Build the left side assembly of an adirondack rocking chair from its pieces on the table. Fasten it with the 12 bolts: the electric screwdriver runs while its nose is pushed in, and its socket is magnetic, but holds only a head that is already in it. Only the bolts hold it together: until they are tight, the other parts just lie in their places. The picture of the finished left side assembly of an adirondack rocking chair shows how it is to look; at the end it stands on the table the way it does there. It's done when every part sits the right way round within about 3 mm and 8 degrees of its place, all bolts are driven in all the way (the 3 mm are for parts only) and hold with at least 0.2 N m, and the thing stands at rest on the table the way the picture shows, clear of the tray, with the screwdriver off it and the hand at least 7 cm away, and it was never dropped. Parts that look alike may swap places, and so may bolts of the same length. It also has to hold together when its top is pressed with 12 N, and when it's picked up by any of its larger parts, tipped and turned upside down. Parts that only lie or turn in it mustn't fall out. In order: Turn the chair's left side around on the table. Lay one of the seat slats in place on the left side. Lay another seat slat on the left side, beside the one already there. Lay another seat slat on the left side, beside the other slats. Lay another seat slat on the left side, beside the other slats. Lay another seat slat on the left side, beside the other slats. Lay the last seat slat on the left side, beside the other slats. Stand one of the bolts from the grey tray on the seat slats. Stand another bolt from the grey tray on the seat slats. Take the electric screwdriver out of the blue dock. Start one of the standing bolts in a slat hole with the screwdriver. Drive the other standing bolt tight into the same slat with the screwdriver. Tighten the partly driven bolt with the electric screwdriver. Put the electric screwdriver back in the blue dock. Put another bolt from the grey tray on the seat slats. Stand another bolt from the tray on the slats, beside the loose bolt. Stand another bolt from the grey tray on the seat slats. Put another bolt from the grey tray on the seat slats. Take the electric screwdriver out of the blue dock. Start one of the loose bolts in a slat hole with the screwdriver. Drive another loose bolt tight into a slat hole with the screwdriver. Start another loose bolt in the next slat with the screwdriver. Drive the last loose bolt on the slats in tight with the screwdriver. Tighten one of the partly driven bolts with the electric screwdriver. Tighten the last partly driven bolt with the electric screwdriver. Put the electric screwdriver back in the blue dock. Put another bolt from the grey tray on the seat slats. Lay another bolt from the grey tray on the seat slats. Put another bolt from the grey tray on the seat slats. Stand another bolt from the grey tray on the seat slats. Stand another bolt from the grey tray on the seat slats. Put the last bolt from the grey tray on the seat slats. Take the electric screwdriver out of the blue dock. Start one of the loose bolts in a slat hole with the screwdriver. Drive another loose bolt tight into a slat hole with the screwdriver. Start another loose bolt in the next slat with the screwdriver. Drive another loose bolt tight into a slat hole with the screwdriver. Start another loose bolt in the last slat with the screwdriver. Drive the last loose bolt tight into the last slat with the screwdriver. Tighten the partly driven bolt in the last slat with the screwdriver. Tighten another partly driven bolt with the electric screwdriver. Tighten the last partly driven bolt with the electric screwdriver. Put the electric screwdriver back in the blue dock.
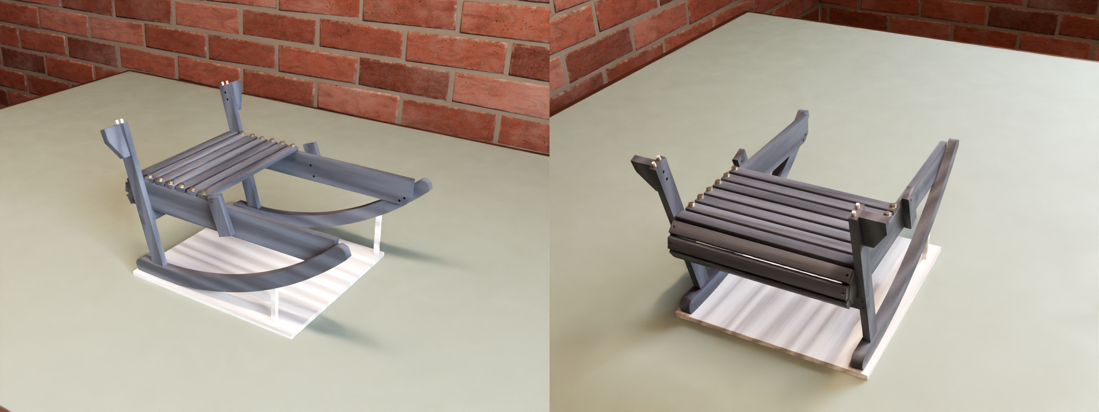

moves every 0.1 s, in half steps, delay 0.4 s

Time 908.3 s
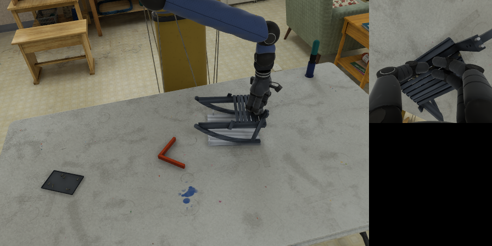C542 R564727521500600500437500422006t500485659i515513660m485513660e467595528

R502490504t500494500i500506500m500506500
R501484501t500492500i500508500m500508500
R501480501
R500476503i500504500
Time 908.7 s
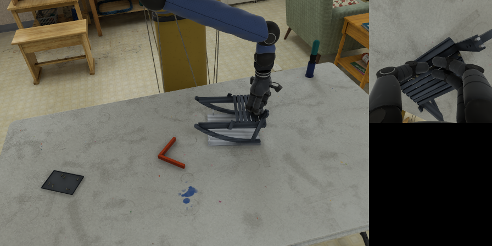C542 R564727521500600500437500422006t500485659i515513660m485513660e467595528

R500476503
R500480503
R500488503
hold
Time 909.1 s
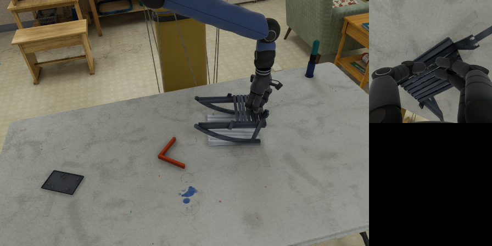C542 R564724521500600500437500422020t500478659i515520660m485521660e467593528

hold
hold
hold
hold
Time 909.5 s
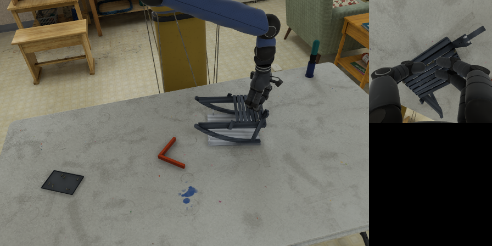C542 R564720521500600500437500422022t500477659i515521660m485521660e466591527

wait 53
R501492501
R501484501
R502474504
R502462504
R501454501
R501450501e499466499
R502456504e504456501
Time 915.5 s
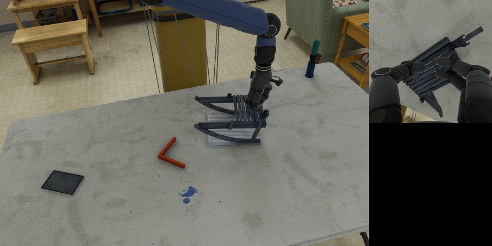C542 R564720521500600500437500422022t500477659i515521660m485521660e466590527

R502466504e509458503
R501476501
R502494504500500500500
hold
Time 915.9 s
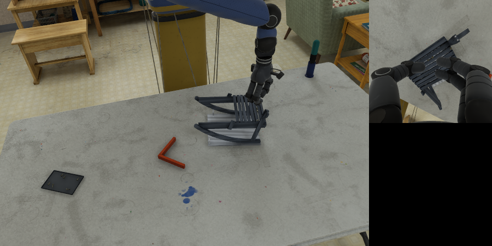C542 R564710521500600500437500422022t500477659i515521660m485521660e464584527

R501496501
hold
hold
hold
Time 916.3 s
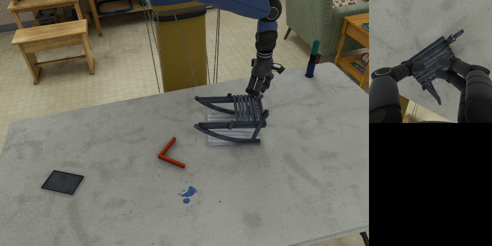C542 R564706522500600500437500422022t500477659i515521660m485521660e465577527

B499505500
B496513500
B493522500
B490531500
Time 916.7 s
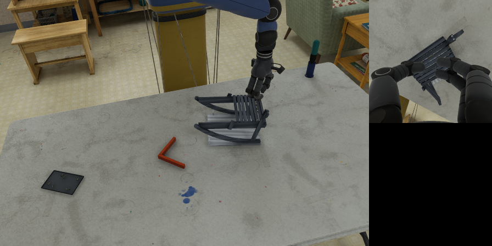C542 R564706522500600500437500422022t500477659i515521660m485521660e465577527

B487539500
B485547500
B484553500
B482558500
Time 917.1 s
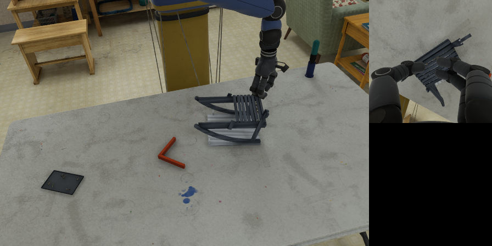C542 R570706525501600500437500422022t500477659i515521660m485521660e470577530

B480562501
B479564501
B480565500
B480565500
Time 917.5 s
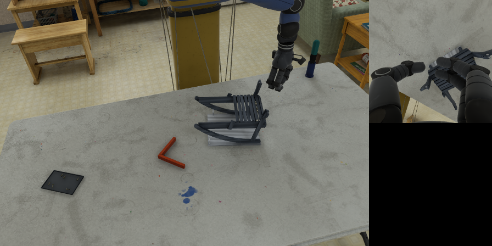C542 R590706537500600500437500422022t500477659i515521660m485521660e488577540

B480563501
B481559501
B483555500
B485549500
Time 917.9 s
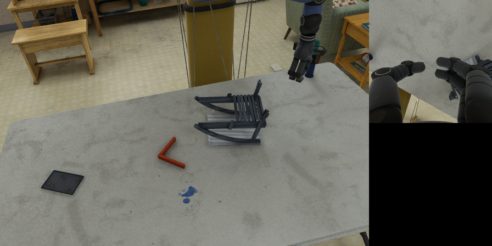C542 R615705552500600500437500422022t500477659i515521660m485521660e513577555

B487542500
B489533500
B492525501
B495516501
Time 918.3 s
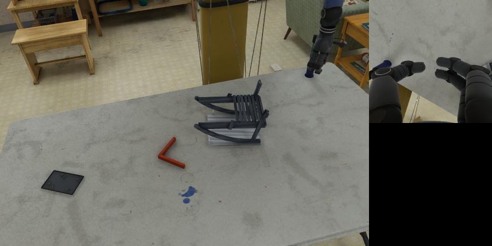C542 R638706565500600500437500422022t500477659i515521660m485521660e536577569

hold
hold
hold
hold
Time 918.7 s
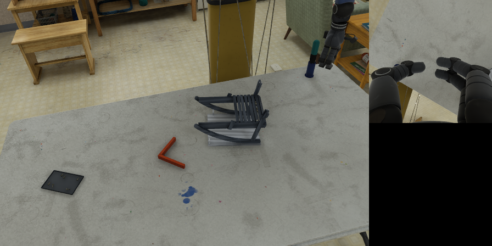C542 R651706573500600500437500422022t500477659i515521660m485521660e550577577

hold
hold
hold
hold
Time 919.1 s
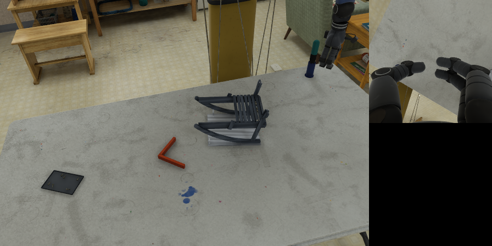C542 R651706572500600500437500422022t500477659i515521660m485521660e552577578

hold
hold
hold
hold
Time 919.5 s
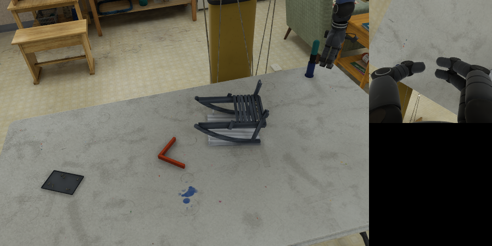C542 R651706573500600500437500422022t500477659i515521660m485521660e552577578

hold
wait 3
R502498504500502500500t500494500i500506500m500507500
R502496507500504500500t500486502i500515503m500515502
R502496510500510500500t500484509i500522515m500522515
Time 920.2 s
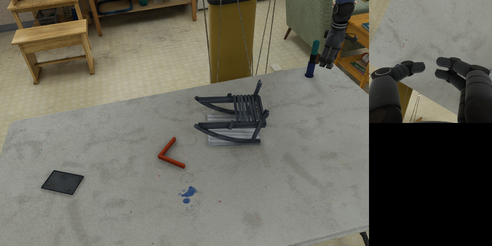C542 R651706573500600500437500422022t500477659i515521660m485521660e552577578

R502494516500516500500t500483516i500515514m500514514
R501494523500522500500
R501492525499530501500i500503504m500503504
R501492528499534501500t500496502i500503502m500503502e504502501
R502492532500536500500t500500499e509482503
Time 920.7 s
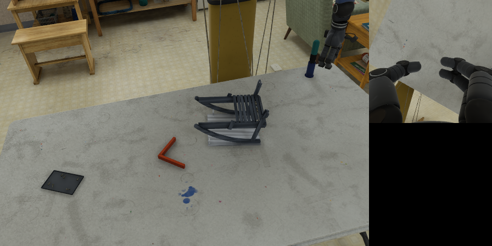C542 R651705574501600500434500424048t500465662i515535666m485535666e551578578

R501492534500538500500t500500499
R504490531500536500500
R502496532500536500500
R502490530500536500500e509488503
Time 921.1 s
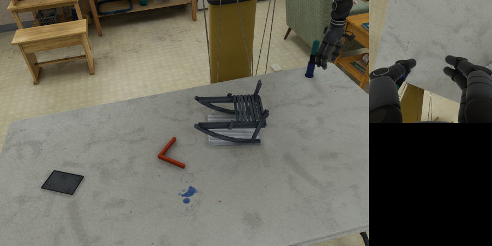C542 R651704578500600500422500437068t500454676i515544676m485544676e551579578

R502492532501538501500e514474505
R505492532500538500500
R502496535500536500500
R501486531500536500500e501502501
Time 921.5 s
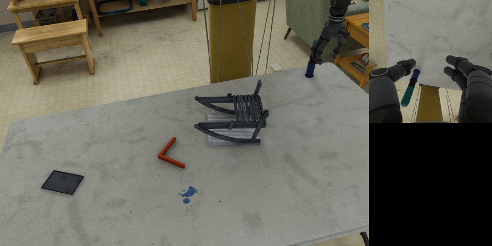C542 R652703585501600499406501465069t500453675i515545676m485545676e551578578

R501492534501536501500e513480507
R504492534500536500500e514480505
R504490531500538500500
R502494532500538500500
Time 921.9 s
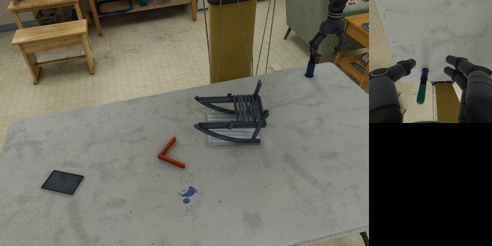C542 R652702591501600499400501493069t500453675i515545676m485545676e553576578

R501498534501536501500
R502490530500536500500e511488505
R502490532500536500500e516470507
R502488532500536500500
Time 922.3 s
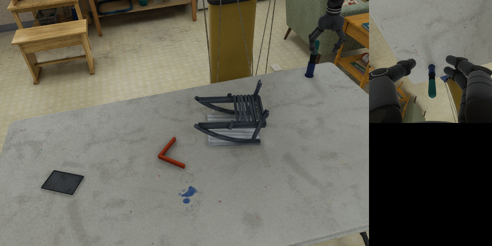C542 R653700598501600499402502521069t500453675i515545676m485545676e554573579

R502490532500536500500
R499496533501538501500
R502492532501538501500e510496504
R504492534500536500500e519470509
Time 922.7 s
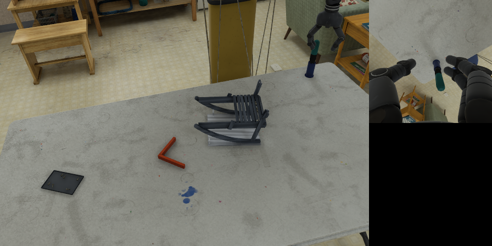C542 R653699604501600499412502548069t500453675i515545676m485545676e556571579

R504490534500536500500
R502490532500536500500e509500503
R501494531500536500500
R502494530500538500500e510508504
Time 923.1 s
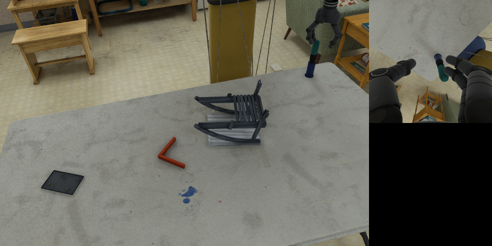C542 R653698611501600500429501571069t500453675i515545676m485545676e558572580

R504494531501538501500e519484509
R502490532501536501500e519474509
R501490531500536500500
R501496531500534500500
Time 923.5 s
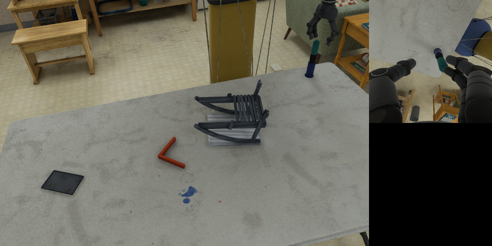C542 R654696618502600499451502587069t500453675i515545676m485545676e560569581

R502494527500532500500
R501492523500526500500
R501494520500520500500
R502496516500514500500
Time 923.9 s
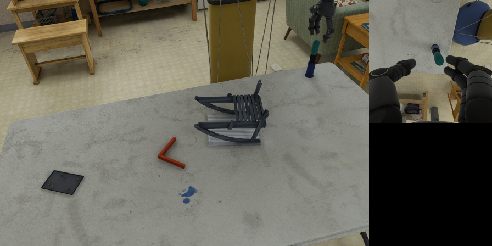C542 R654695624501600499478501598069t500453675i515545676m485545676e563566582

hold
R502498504501502501500
hold
hold
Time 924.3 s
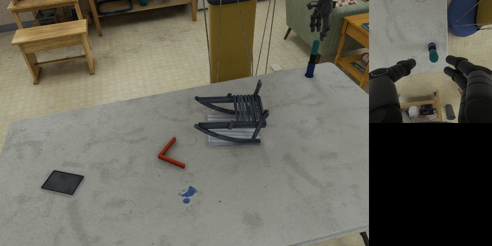C542 R654694629502600499499501600069t500453675i515545676m485545676e564569582

hold
hold
Rt500499500m500501500
Rt500493502i500507502m500507502
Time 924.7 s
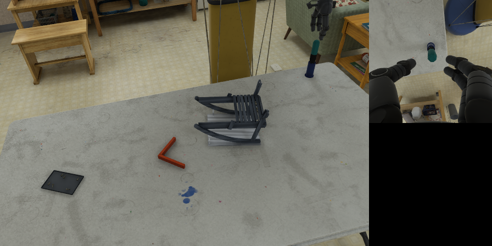C542 R654694629501600500502500600069t500453675i515545676m485545676e565569582

Rt500479505i500521504m500521504
Rt500465504i500530504m500530504
Rt500464499i500536499m500536499
hold
Rt500489497i500514497m500514497
hold
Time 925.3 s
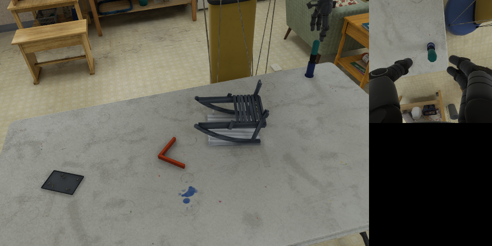C542 R654694629501600500502500600098t500439679i515559680m485559680e565569582

hold
hold
hold
hold
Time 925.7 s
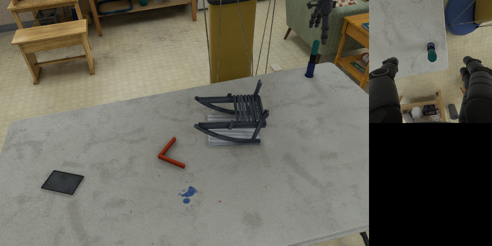C542 R654694629501600500502500600152t500409677i515590678m485589678e565569582

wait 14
R502500504t500505500i500495500m500495500
R502506504497500500500t500512500i500488500m500488500e509494505
R503518506t500512500i500488500m500488500e517490508
R504532507499500501500t500510500i500489500m500489500
R504546507497500503500t500507500i500489500m500489500
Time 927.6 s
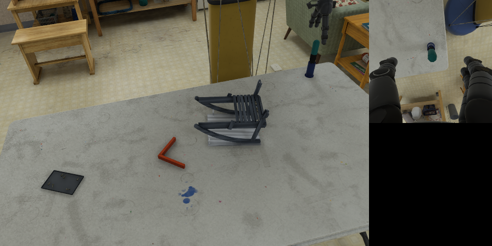C542 R654694629501600500502500600152t500408677i515590678m485590678e565569582

R504564507t500506500i500489500m500489500
R504570504497502500500t500506500i500489500m500489500
R502574504t500507500i500489500m500489500
R500574506t500507500i500489500m500489500e514550505
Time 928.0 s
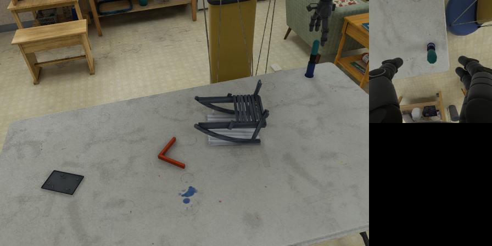C542 R655698630501600499502501600133t500421677i515577678m485576678e568569584

R499570504t500508500i500489500m500489500
R499562501t500508500i500488500m500489500
R497550500500500500500t500509500i500490500m500490500
R497540500t500509500i500495500m500495500
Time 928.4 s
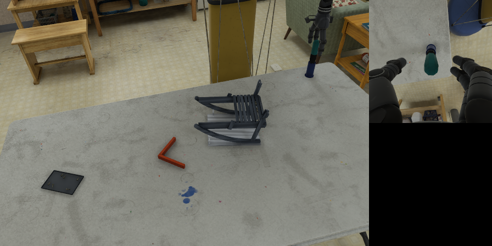C542 R655715631499600497503503600108t500431677i515561678m485561678e572580585

R499528501t500509500i500497500m500496500
R499518501t500509500i500498500
R500510503t500498500
R500506503t500504499i500493499m500494499
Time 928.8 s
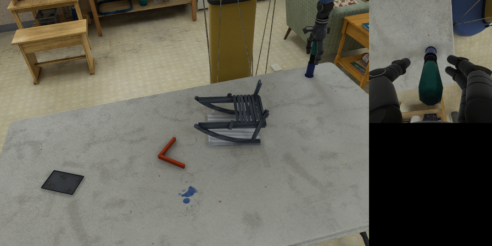C542 R655728630499600497503503600085t500441677i515548678m485548678e574589586

Rt500513498i500488498m500488498
Rt500522496i500484497m500484497
Rt500501500i500505501m500505501
hold
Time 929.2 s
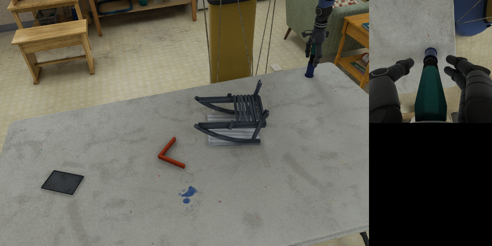C542 R654733631499600497503503600076t500447677i515546678m485546678e574593586

hold
Rt500501501i500498500m500498500
Rt500505500i500495500
Ri500495500m500495500
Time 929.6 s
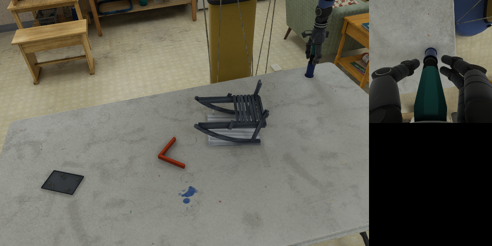C542 R654733630499600497503503600049t500463675i515535676m485535677e574593586

Rt500505500i500495500m500495500
Rt500505500i500495500m500495500
Rt500505500i500495500m500495500
Rt500505500i500495500m500495500
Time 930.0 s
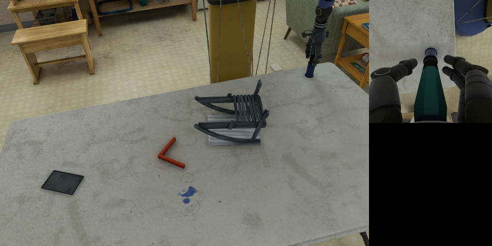C542 R654733630499600497503503600060t500458677i515540678m485541678e574593586

Rt500505500i500495500m500495500
Rt500505500i500495500m500495500
Rt500505500i500495500m500495500
Rt500505500i500495500m500495500
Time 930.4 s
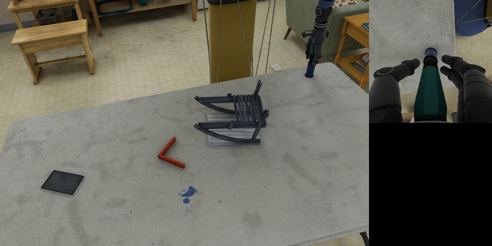C542 R654733630499600497503503600049t500463677i515535678m485535678e574593586

Rt500505500i500495500m500495500
Rt500505500i500495500m500495500
Rt500505500i500495500m500495500
Rt500505500i500495500m500495500
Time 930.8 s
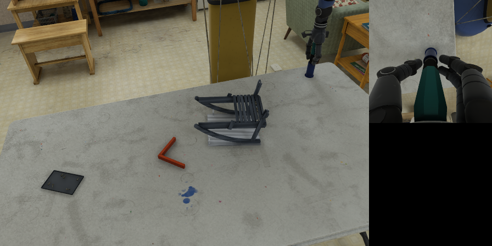C542 R654733630499600497503503600037t500470676i515529678m485529678e574593586

Rt500499500i500495500m500495500
Ri500495500m500495500
Ri500495500m500499500
Rt500502500i500499500m500499500
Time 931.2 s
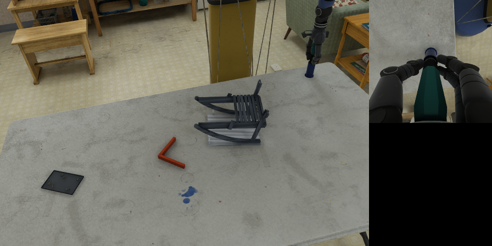C542 R654733630499600497503503600027t500474677i515524678m485524678e574593586

Rt500511496i500493497m500493497
Rt500520493i500487495m500486495
Rt500524490i500482492m500482493
hold
Rt500522491i500481492m500481493
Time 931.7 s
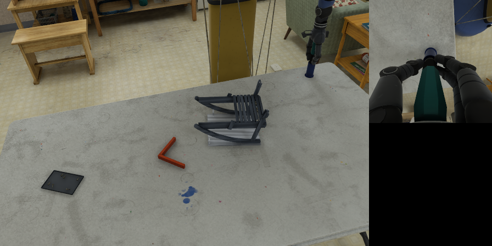C542 R654733631499600497503503600024t500473677i515519679m485520678e574593586

hold
hold
hold
hold
R500496500
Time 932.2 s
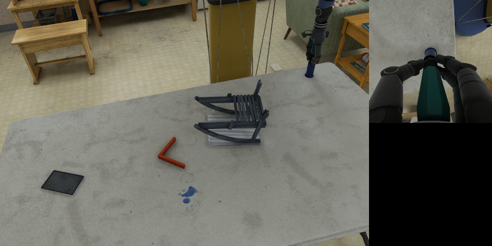C542 R654733631499600497503503600021t500476676i515519678m485520678e574593586

R500490500
R500480500i500480491m500481492
R499466501i500483493m500481492
R500448503e497464497
R500438503
R500430503
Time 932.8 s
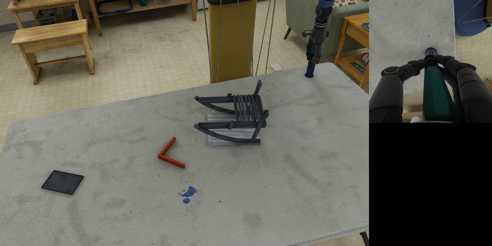C542 R654732630499600497503503600018t500477676i515517678m485519678e574593586

R499430499
R494426492
R485432486t500520492e476448491
R478444482
